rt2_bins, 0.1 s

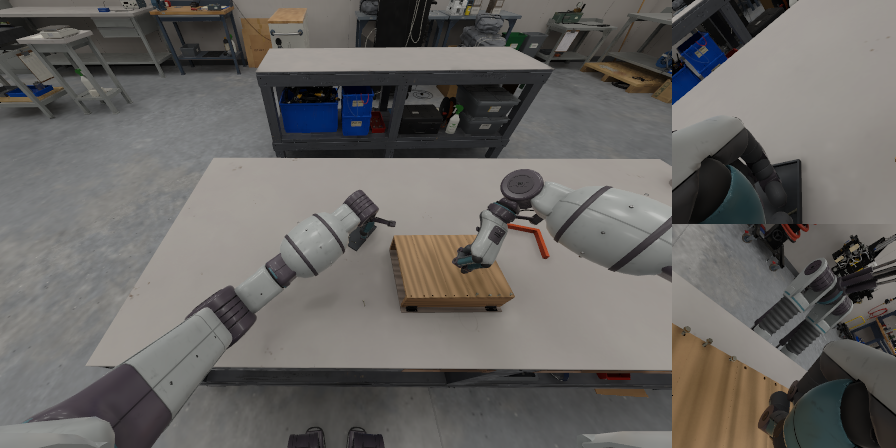R 515 -349 132, 15 38 -91, -91 41 1, 0, tips 47 79 127, 30 52 80, 8 50 81. L 712 -116 12, -9 2 -100, -96 25 9, 0, tips 24 -44 133, 27 -73 136, 9 -54 93. Base. Head 0 50. Camera 174 -1 712, 64 0 -77, 0 -100 0

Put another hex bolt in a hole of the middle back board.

0 128 128 128 128 128 128 255 128 128 128 128 128 128 128 128 128 128 128 128 128 128 128 255 128 128 128 128 128 128 128 128 128 128 128 128 128 128
